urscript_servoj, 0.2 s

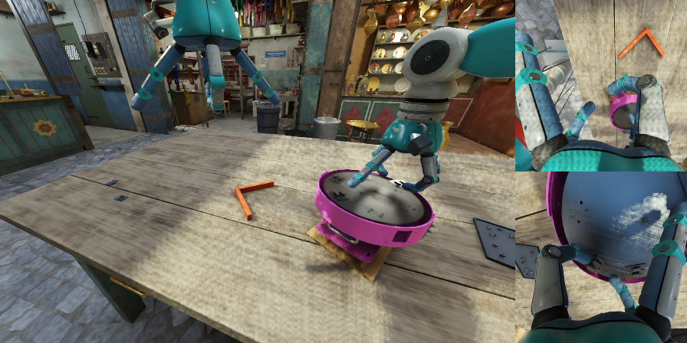R joints 78 19 -68 58 76 -89 15, 550 -75 134, 1 -4 -100, 79 61 -2, 38, tips 0 -26 111, 96 0 108, 0 25 111, -96 0 108. L joints 135 59 -131 123 -58 52 106, 369 216 279, 0 0 -100, 70 71 0, 29, tips 0 21 111, 96 0 109, 0 -21 111, -96 0 109. Torso joints 461. Base. Head 26 28. Camera 158 41 321, 79 39 -48, 45 -90 0
servoj([1.3579, 0.3325, -1.1878, 1.0206, 1.3198, -1.5450, 0.2705]) # right
rq_move(178) # right
set_thumb([0.000, -0.026, 0.111]) # right
set_index([0.096, 0.000, 0.108]) # right
set_middle([0.000, 0.025, 0.111]) # right
set_ring([-0.096, 0.000, 0.108]) # right
servoj([2.3519, 1.0384, -2.2809, 2.1507, -1.0099, 0.9157, 1.8500]) # left
rq_move(196) # left
set_thumb([0.000, 0.021, 0.111]) # left
set_index([0.096, 0.000, 0.109]) # left
set_middle([0.000, -0.021, 0.111]) # left
set_ring([-0.096, 0.000, 0.109]) # left
set_torso([0.461])
set_base([0.000, 0.000, 0.0000])
set_head([0.4621, 0.4971])

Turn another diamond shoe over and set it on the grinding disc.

servoj([1.3537, 0.3362, -1.1860, 1.0261, 1.3191, -1.5397, 0.2709]) # right
set_index([0.096, 0.000, 0.109]) # right
set_middle([0.000, 0.026, 0.111]) # right
set_ring([-0.096, 0.000, 0.109]) # right
rq_move(197) # left
set_index([0.096, 0.000, 0.108]) # left
set_ring([-0.096, 0.000, 0.108]) # left
set_head([0.4634, 0.4972])
